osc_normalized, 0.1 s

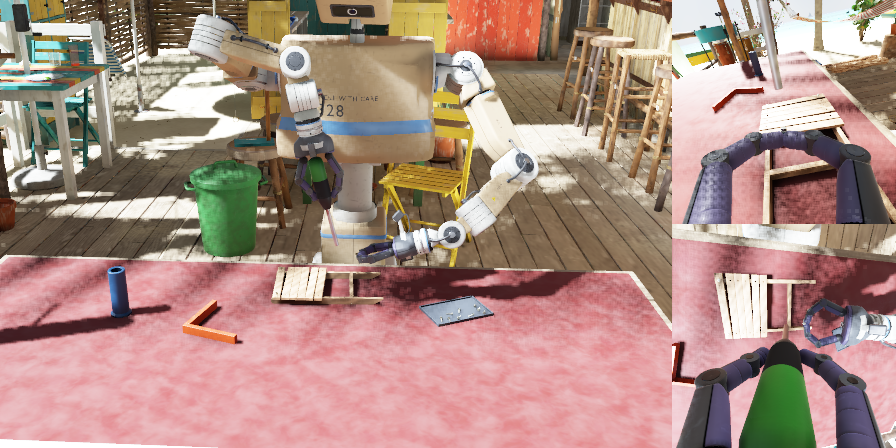R 347 -64 265, 0 20 -98, 0 98 20, 28, tips 0 -23 146, 0 22 146. L 350 15 104, 0 -96 -28, -99 4 -14, 0, tips 0 6 130, 0 -6 130. Base. Camera 1936 49 828, -93 -5 -37, -5 100 0

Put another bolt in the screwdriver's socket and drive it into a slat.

[0.000, 0.000, 0.000, 0.000, 0.000, 0.000, 0.79, 0.000, 0.000, 0.000, 0.000, 0.000, 0.000, -0.003, -0.052, -0.006, -0.008, 0.048, 0.001, 1.00, 0.000, 0.000, 0.000, 0.000, 0.006, -0.006, 0.000, 0.000, 0.000]
